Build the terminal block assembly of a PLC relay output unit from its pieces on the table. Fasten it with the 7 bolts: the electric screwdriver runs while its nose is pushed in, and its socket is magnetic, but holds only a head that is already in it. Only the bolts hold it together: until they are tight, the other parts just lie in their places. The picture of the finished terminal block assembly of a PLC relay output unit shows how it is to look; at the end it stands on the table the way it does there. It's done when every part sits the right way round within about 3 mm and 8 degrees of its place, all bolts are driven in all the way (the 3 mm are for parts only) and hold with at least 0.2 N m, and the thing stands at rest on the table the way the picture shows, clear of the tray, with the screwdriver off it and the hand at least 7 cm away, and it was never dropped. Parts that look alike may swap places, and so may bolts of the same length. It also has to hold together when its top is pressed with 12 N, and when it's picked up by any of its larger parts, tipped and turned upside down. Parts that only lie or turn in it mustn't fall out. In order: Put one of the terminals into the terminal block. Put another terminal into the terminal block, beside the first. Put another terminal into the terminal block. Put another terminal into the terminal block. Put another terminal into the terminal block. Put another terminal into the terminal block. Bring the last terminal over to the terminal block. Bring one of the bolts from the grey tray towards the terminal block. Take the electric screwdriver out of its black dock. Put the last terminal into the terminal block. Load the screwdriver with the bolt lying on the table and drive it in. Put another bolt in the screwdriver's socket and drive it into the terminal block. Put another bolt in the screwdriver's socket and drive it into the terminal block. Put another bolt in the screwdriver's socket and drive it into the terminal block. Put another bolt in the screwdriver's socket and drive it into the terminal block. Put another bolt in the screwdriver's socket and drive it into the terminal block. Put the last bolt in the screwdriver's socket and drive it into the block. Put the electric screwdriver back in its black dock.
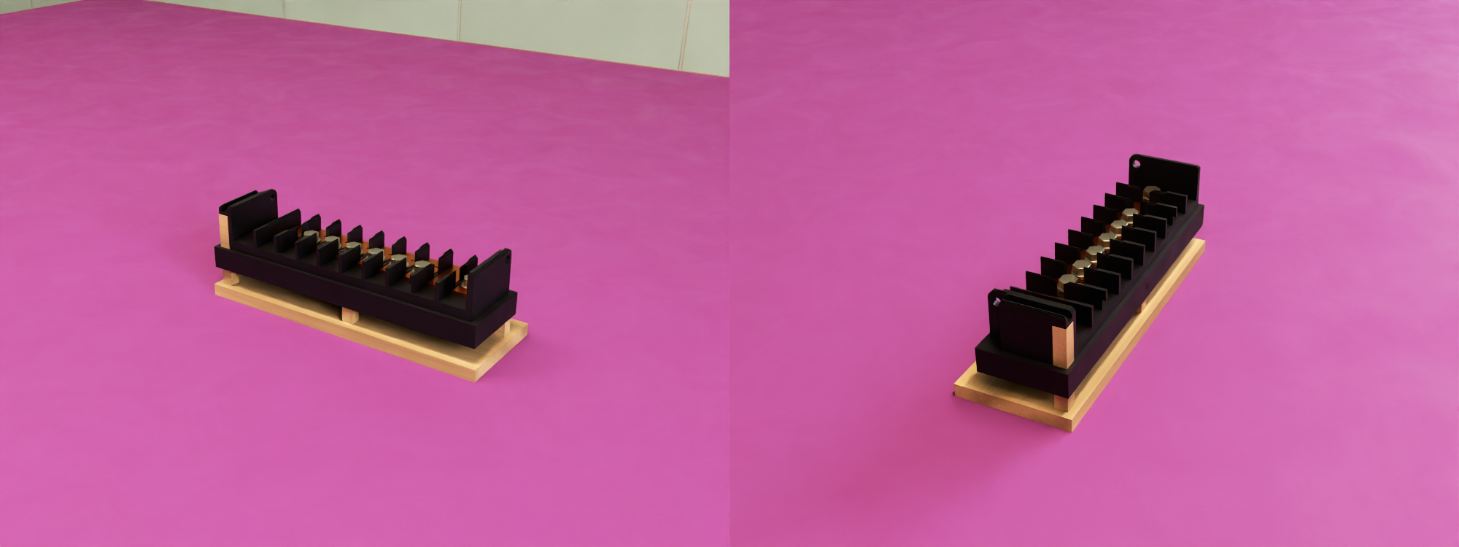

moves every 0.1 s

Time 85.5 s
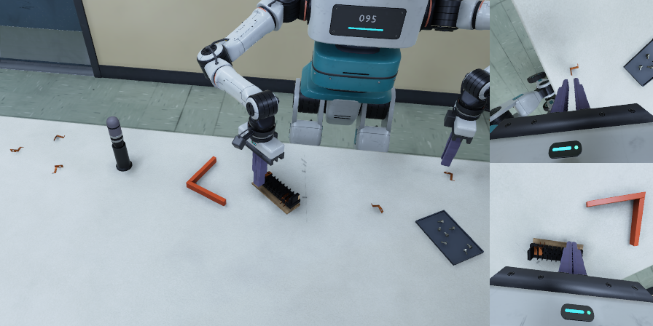C544 R507734466495600496432500573000e474675534 L644729484498600501471500404014e705640522

R500504499499500501500 L502509498e500509498
R501504500 L502514498501499499500e501514497
R500504500500500500500 L502515499
R499503500 L502514499
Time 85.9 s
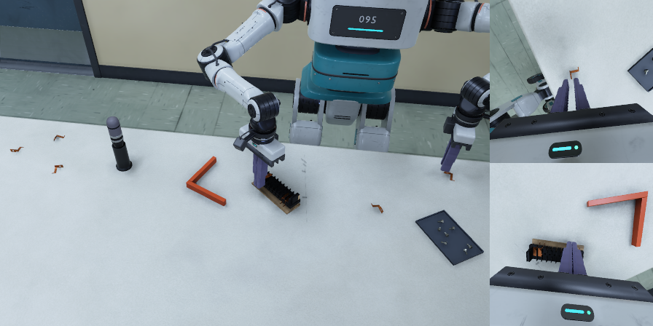C544 R508736466495600495432500573000e474676534 L645735483498600502472501404014e705644520

L502513500
L501511500
L500507500
R501501499
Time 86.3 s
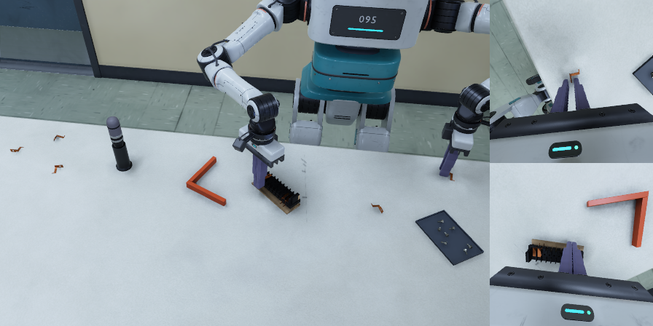C544 R507736466495600495432500573000e474676534 L646739483498600502472501404014e705646520

R501502499 L500501500
R500503500
R499504501
R498505501
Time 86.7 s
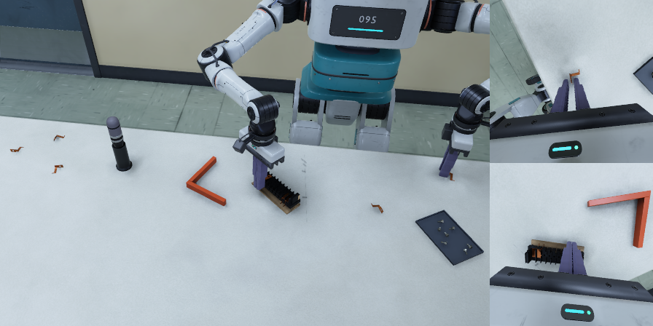C544 R508737466495600495432500573000e474677534 L646739483498600502472501404014e705646520

R499505500
R500505500
hold
R500501501
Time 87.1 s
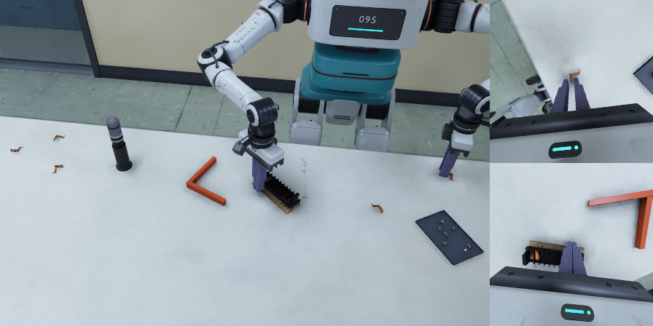C544 R507739466495600495432500573000e474678534 L646739483498600502472501404014e705646520

R500501500
hold
R500502500
R500502500
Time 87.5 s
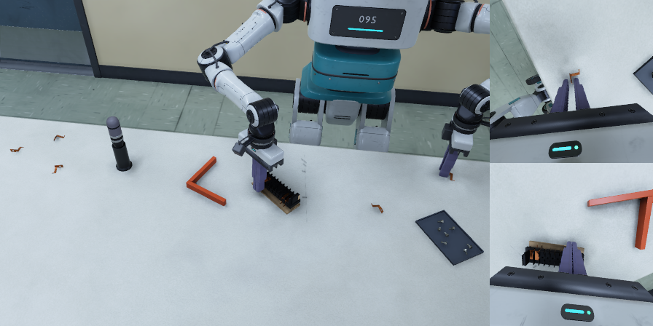C544 R507740466495600495432500573000e474678535 L646739483498600502472501404014e705646520

R500502500
R501502500
hold
hold
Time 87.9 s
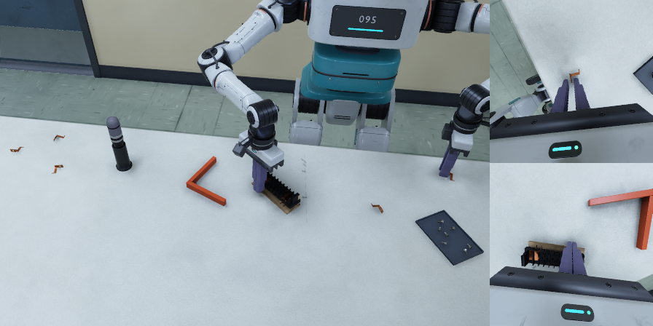C544 R507740466495600495432500573000e474678535 L646739483498600502472501404014e705646520

L500500500500500500486
hold
hold
hold
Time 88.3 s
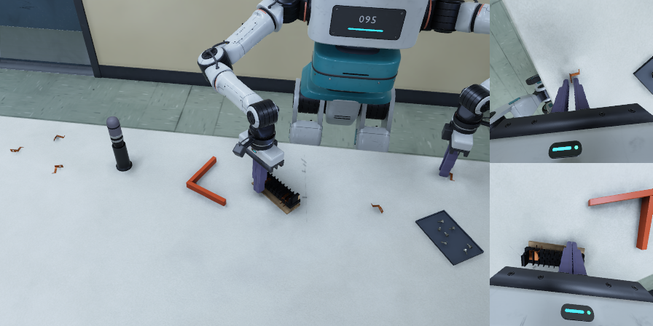C544 R507740466495600495432500573000e474678535 L646739483498600502472501404002e705646520

hold
hold
hold
hold
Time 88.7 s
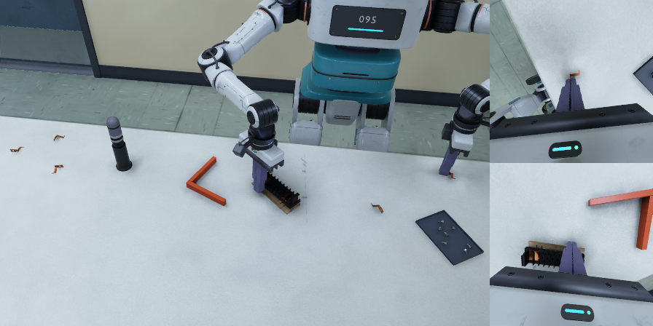C544 R507740466495600495432500573000e474678535 L646739483498600502472501404001e705646520

hold
hold
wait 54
R500500501
hold
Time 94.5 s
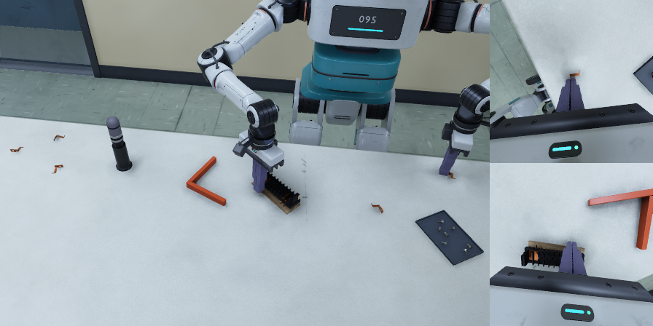C544 R507740466495600495432500573000e474678535 L646739483498600502472501404001e705646520

R501501501
R501501500500500500514
R501501500500500500508
hold
hold
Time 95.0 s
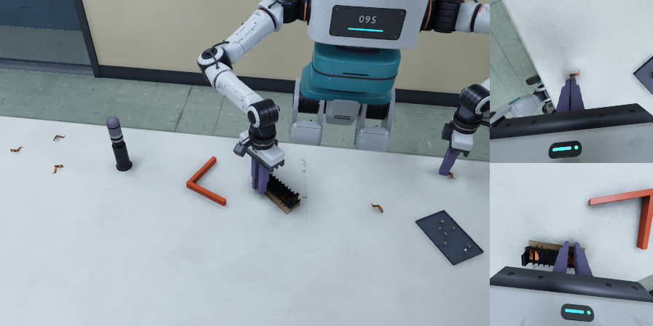C544 R508740466495600495432500573013e474678535 L646739483498600502472501404001e705646520

hold
hold
R500500500
R499499500 L500497500
R498496499 L500493501
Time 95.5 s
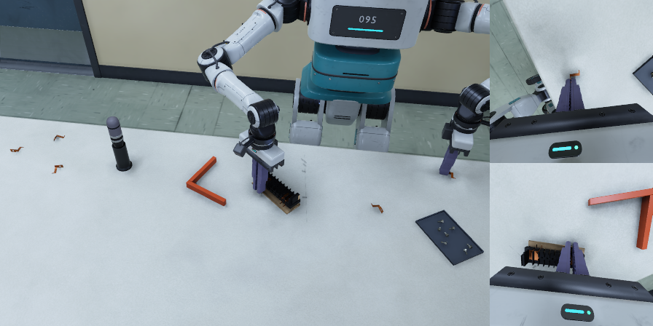C544 R507740466495600495432500573006e474678535 L646738483498600502472501404001e705646520

R497490497500501499500 L498485501499502500500
R498485496501502498500 L495479500499504500500
R502481498502505496500 L491476497498510500500
R507479500503510493506 L486476496497518501500
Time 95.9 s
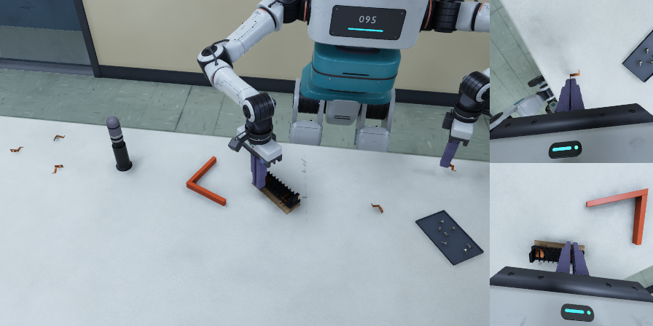C544 R508733465499600497437502578006e474676533 L643729482498600499461498408001e705643521

R515481503506515489500 L480481495495526500500e491489494
R522485506509519485500 L475487495494533499500
R526489508511521484500e504500497 L473491495493537499500
R527490508513522484500e502498499 L473493494492538498500
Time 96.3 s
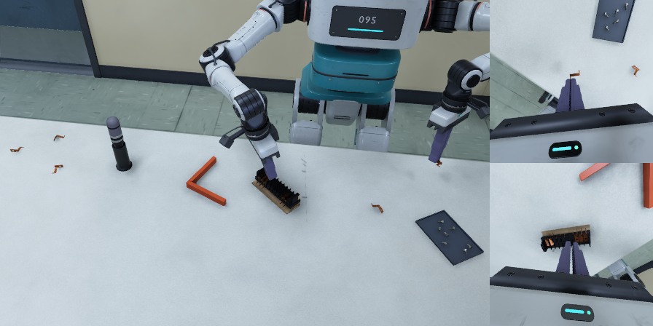C544 R518726468522597509463500593006e476675532 L630723479497599490420492440001e700639517

R528490509514522484500 L472495493492538497500
R528490510516521484500 L471495492492538496500
R528490510518520485500 L472493493491537495500
R528489509519519485500 L473492495491537494500e480490489
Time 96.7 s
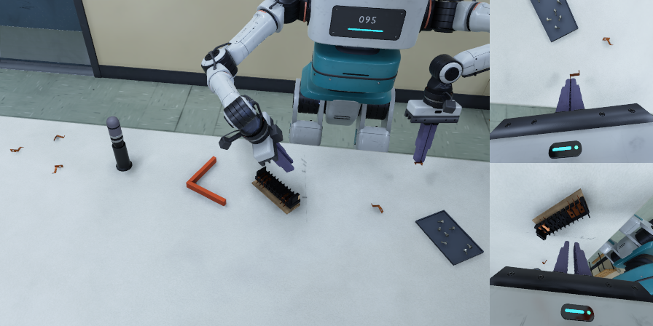C544 R531721472549585521492480598012e477678531 L615720476496598479400495495001e692636511

R528488508520518486500 L472492495491537492500
R528488508522517487500 L472493495490537491500
R528488509523516487500 L471493494490537491500
R527488509523514488500 L471493494490537490500e474489490
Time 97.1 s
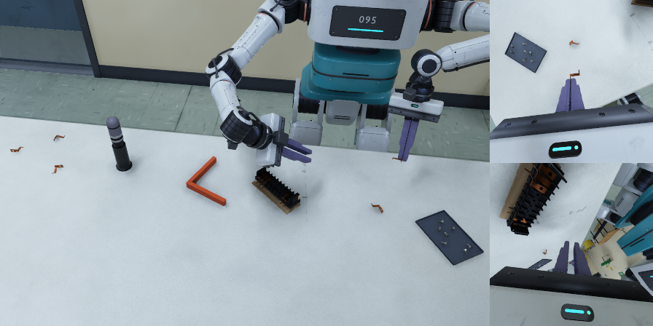C544 R544715476571564531510448585012e480683531 L601717475495594467414512550001e681632505

R527490507521511490500 L470493495490536489500
R526493505518509491500 L470493495490535488500
R523497503512506494500 L470493494490535486500
R520500502507503497500 L470492493489535485500e468487497
